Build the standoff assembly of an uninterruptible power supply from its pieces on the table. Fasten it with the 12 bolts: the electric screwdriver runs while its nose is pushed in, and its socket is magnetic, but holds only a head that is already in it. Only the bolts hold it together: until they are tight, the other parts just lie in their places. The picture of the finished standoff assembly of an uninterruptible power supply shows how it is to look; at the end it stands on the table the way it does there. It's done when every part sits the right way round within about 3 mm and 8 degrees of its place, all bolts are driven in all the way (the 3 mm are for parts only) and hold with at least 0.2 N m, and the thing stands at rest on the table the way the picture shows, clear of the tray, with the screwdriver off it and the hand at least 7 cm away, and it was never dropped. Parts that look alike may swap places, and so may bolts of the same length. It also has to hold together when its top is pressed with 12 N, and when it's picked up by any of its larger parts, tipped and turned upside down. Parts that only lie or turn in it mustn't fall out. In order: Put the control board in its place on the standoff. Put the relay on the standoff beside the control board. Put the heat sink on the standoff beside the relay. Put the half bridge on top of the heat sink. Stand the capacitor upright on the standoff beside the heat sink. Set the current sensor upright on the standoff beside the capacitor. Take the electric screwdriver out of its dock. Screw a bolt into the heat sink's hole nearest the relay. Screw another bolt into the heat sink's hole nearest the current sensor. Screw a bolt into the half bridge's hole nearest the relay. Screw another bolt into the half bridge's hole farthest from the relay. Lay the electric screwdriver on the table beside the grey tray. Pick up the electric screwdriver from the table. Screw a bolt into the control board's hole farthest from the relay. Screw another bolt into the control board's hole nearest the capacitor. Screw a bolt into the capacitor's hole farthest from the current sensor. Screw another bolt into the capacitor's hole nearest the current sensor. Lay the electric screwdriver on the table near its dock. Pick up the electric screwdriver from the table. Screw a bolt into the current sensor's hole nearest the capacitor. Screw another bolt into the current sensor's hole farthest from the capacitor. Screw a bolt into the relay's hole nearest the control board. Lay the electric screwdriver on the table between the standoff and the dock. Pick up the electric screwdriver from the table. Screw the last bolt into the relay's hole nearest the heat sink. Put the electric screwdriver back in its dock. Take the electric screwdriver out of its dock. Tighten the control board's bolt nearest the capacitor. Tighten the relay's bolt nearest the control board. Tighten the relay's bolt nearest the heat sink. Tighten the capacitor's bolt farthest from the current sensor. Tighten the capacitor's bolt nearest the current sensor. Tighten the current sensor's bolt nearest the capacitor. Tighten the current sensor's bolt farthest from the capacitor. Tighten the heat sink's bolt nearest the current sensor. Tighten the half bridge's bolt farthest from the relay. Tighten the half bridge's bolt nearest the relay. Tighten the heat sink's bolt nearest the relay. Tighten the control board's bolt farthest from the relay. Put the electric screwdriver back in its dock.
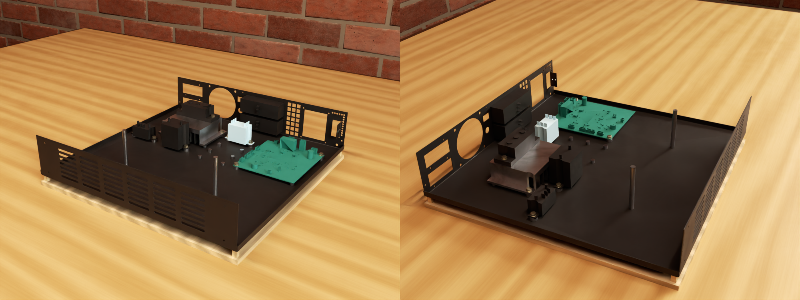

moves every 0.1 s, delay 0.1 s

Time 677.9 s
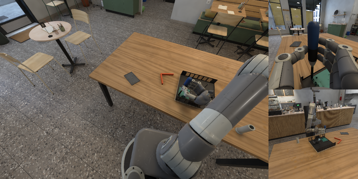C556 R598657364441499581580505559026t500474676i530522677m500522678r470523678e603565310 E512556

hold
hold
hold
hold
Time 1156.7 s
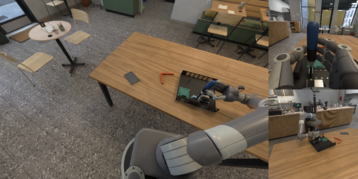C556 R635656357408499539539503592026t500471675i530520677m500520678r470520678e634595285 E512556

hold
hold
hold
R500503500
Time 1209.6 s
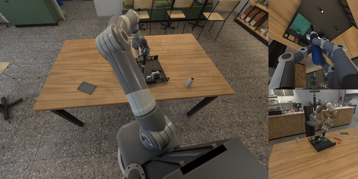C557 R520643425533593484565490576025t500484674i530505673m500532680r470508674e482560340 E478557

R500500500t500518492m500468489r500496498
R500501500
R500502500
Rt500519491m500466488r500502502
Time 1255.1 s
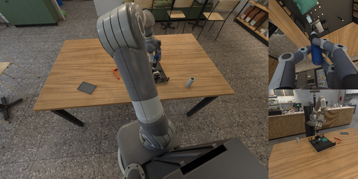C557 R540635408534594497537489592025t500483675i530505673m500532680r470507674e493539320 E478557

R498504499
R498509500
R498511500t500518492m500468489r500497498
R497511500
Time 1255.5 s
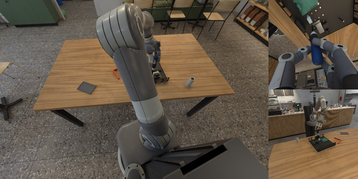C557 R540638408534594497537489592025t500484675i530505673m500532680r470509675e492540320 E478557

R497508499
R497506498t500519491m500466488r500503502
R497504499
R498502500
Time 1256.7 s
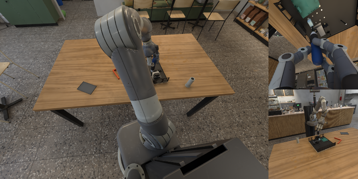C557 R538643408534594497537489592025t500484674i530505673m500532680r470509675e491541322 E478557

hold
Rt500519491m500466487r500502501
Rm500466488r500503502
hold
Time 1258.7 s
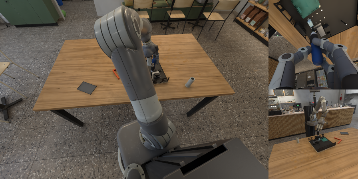C557 R538644408534594497537489592025t500484674i530505673m500532680r470507674e491541322 E478557

Rt500519492r500503502
hold
Rt500518492m500468489r500497498
hold
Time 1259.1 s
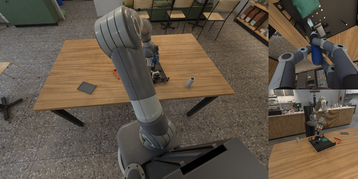C557 R538644408534594497537489592025t500484674i530505673m500532680r470509675e491541322 E478557

hold
R500502500t500519491m500466487r500502501
Rm500466488r500503502
hold
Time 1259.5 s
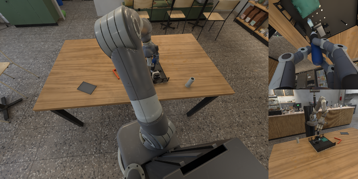C557 R538644408534594497537489592025t500484674i530505673m500532680r470507674e491541322 E478557

R501502500t500518492m500468489r500497498
hold
R500502500
Rt500519492m500466488r500503502
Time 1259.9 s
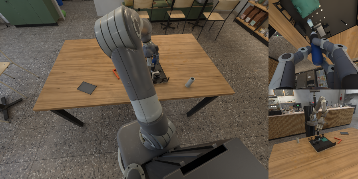C557 R538644408534594497537489592025t500484674i530505673m500532680r470507674e491541322 E478557

R500503500t500519491
hold
Rt500518492m500468489r500497498
R500503500
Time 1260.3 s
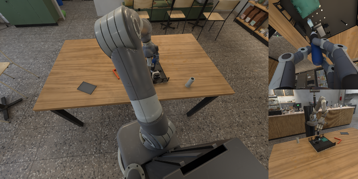C557 R538645408534594497537489592025t500484674i530505673m500532680r470509676e491541322 E478557

hold
R500503500500500500500t500519492m500466488r500502502
Rr500503502
hold
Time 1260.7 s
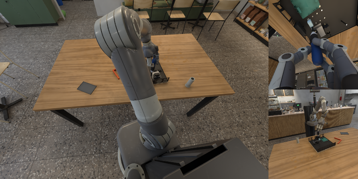C557 R538645408534594497537489592025t500484674i530505673m500532680r470507674e491541322 E478557

Rt500518492m500468489r500497498
hold
hold
R501503499m500466488r500502501
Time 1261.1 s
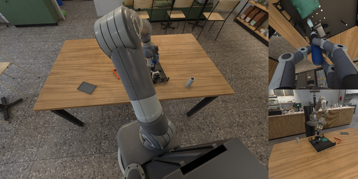C557 R538645408534594498537489592025t500484674i530505673m500532680r470507674e491541322 E478557

Rr500503502
hold
Rm500468489r500497498
hold
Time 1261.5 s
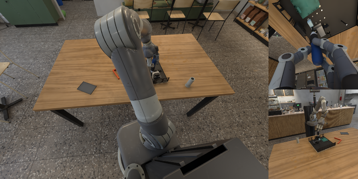C557 R538645408534594498537489592025t500484674i530505673m500532680r470509676e491541322 E478557

R501503500
Rm500466488r500503502
Rt500519491
hold
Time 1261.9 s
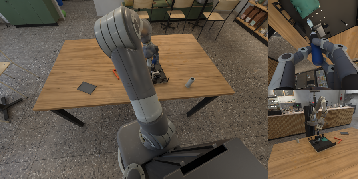C557 R538645408534594498537489592025t500484674i530505673m500532680r470507674e491541323 E478557

Rt500518492m500468489r500497498
R499503500
hold
Rt500519492m500466488r500502502
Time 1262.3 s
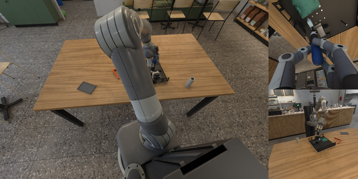C557 R538645408534594498537489592025t500484674i530505673m500532680r470507674e491542323 E478557

Rr500503502
hold
Rt500518492m500468489r500497498
hold
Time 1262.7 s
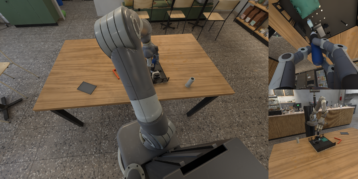C557 R538645408534594498537489592025t500484674i530505673m500532680r470510676e491542323 E478557

hold
Rm500466488r500502501
hold
hold
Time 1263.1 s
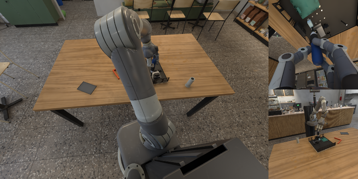C557 R538645408534594498537489592025t500484674i530505673m500532680r470507674e490542323 E478557

Rm500468489r500497498
hold
hold
Rm500466488r500503502
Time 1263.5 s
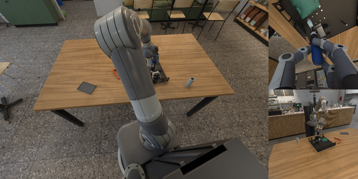C557 R538645408534594498537489592025t500484674i530505673m500532680r470507674e490542323 E478557

hold
Rt500519491
Rt500518492m500468489r500497498
hold
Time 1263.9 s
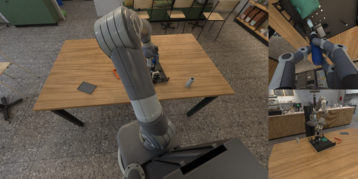C557 R538645408534594498537489592025t500484674i530505673m500532680r470510675e490542323 E478557

hold
Rm500466488r500502502
Rr500503502
Rt500519492
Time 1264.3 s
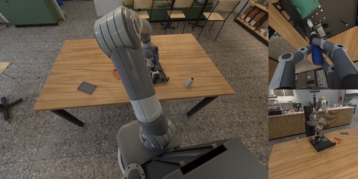C557 R538645408534594498537489592025t500484674i530505673m500532680r470508675e490542323 E478557

Rt500518492m500468489r500497498
hold
hold
Rm500466488r500502502
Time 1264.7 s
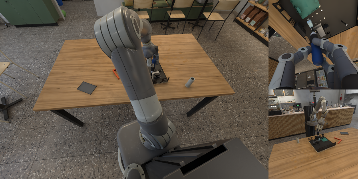C557 R538645408534594498537489592025t500484674i530505673m500532680r470508674e490542323 E478557

Rr500503502
hold
Rm500468489r500497498
hold
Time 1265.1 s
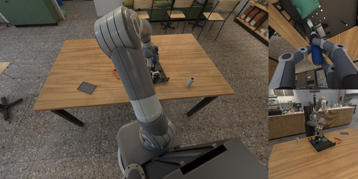C557 R538645408534594498537489592025t500484674i530505673m500532680r470510676e490542323 E478557

hold
Rm500466488r500502501
hold
hold
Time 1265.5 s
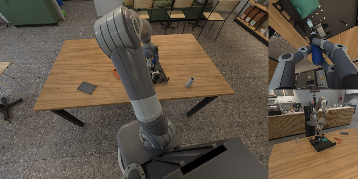C557 R538645408534594498537489592025t500484674i530505673m500532680r470508674e490542323 E478557

Rm500468489r500497498
Rr500497498
hold
Rm500466488r500502502
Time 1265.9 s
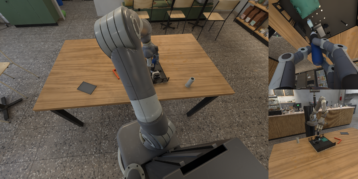C557 R538645408534594498537489592025t500484674i530505673m500532680r470507674e490542323 E478557

Rr500503502
hold
Rm500468489r500497498
hold
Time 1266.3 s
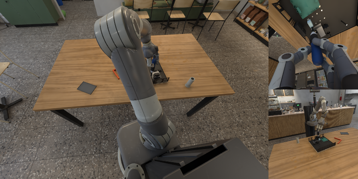C557 R538645408534594498537489592025t500484674i530505673m500532680r470509675e490542323 E478557

hold
Rm500466488r500502502
hold
hold
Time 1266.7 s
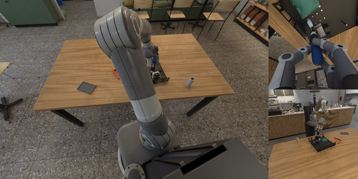C557 R538645408534594498537489592025t500484674i530505673m500532680r470507674e490542323 E478557

Rm500468489r500497498
hold
hold
Rm500466488r500502501
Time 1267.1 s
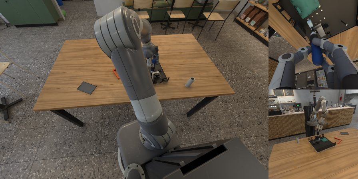C557 R538645408534594498537489592025t500484674i530505673m500532680r470507674e490542323 E478557

hold
hold
Rm500468489r500497498
R501502499r500497498
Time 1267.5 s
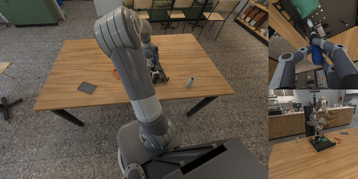C557 R538645408534594498537489592025t500484674i530505673m500532680r470509675e490542323 E478557

R501501499
R501499500m500466488r500502502
R501496500r500503502
R501491500
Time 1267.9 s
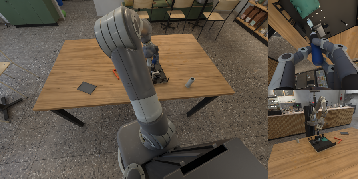C557 R538645408534594498537489592025t500484674i530505673m500532680r470507674e491541322 E478557

R502484500m500468489r500497498
R502476501e502495493
R502472501
R501468500t500519491m500466487r500502501
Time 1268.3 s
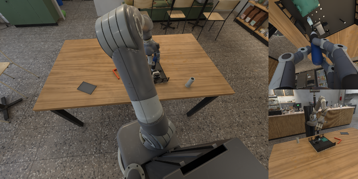C557 R539637408534594497537489592025t500484675i530505673m500532680r470507674e492539319 E478557

R501465499r500503502
R500468501500499500500m500466488
R500474507500497499500t500518492m500468489r500497499
R501486515500494499500
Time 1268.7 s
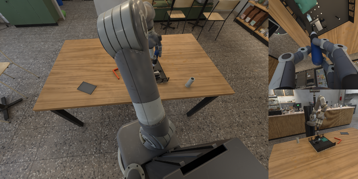C557 R539623408534594498536489593025t500484675i530505673m500532680r470509675e495536316 E478557

R501499522500491499500
R502512527500490499500t500519492m500466488r500502501
R503521528501489498500t500519491
R502522522501490498500r500503501
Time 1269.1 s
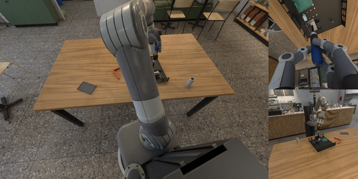C557 R540624417535594502525489596025t500483675i530505673m500532680r470507674e495539321 E478557

R501518515501493499500t500518492m500468489r500498498
R500512508502496500500
R500507503
R500502500t500519491m500466488r500502502
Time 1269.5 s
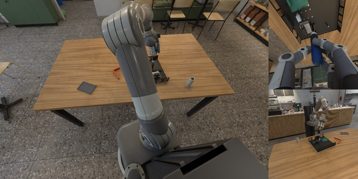C557 R541633424537593507514487598025t500483675i530505673m500532680r470507674e494543327 E478557

hold
hold
Rt500518492m500468489r500497498
hold
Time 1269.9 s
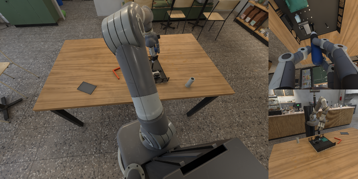C557 R541633424536593507514487598025t500483675i530505673m500532680r470509675e494543327 E478557

hold
Rt500519491m500466488r500502501
Rr500503502
hold
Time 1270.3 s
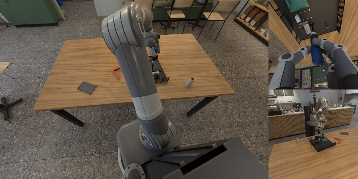C557 R541633424536593507514487598025t500483675i530505673m500532680r470508674e494543327 E478557

Rt500518492m500468489r500497499
hold
hold
Rt500519491m500466488r500502501
Rr500503501
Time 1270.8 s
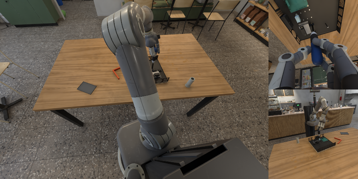C557 R541633424536593507514487598025t500483675i530505673m500532680r470507675e494543327 E478557

hold
Rt500518492m500468489r500498499
Rr500497498
hold
Rt500519491m500466488r500502501
R499501499
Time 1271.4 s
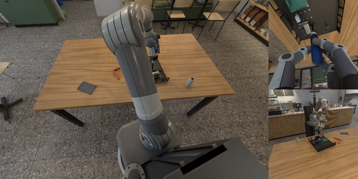C557 R541633424536593507514487598025t500483675i530505673m500532680r470507674e494543327 E478557

R499504498r500503502
R499509498t500518492m500468489r500497499
R499513499
R500515499
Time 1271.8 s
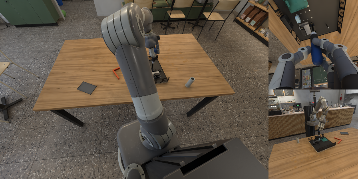C557 R540636424536593507514487598025t500483675i530505673m500532680r470508675e493544328 E478557

R501514500t500519491m500466488r500502501
R502510500500500500500r500503501
R502506500
R502503500m500468489r500498498
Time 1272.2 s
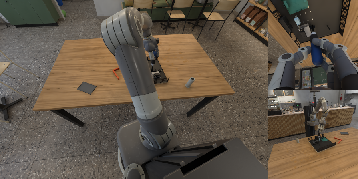C557 R541642424537593507514487598025t500483675i530505673m500532680r470508675e493545329 E478557

R501502499
R500502499t500518492
R499501500t500519491m500466488r500502502
R500500500r500503502
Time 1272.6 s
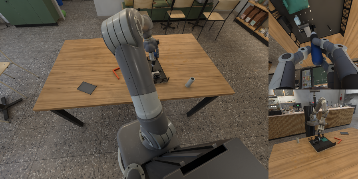C557 R541643424537593507514487598025t500483675i530505673m500532680r470507673e493545330 E478557

R500500500
Rt500518492m500468489r500497498
hold
hold
Rt500519491m500466488r500502501
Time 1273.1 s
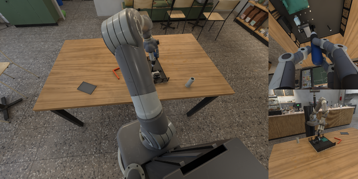C557 R541643424537593507514487598025t500483675i530505673m500532680r470507674e493545330 E478557

Rr500503502
hold
Rt500518492m500468489r500497499
hold
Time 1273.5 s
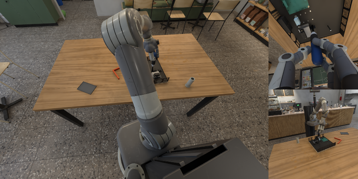C557 R541643424537593507514487598025t500484675i530505673m500532680r470509675e493545330 E478557

hold
Rt500519491m500466488r500502501
hold
Rr500503501
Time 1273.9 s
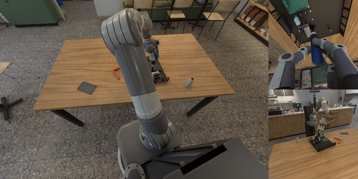C557 R541643424537593507514487598025t500484675i530505673m500532680r470507674e493545330 E478557

Rt500518492m500468489r500498499
R500499500
R500497501
R501496501
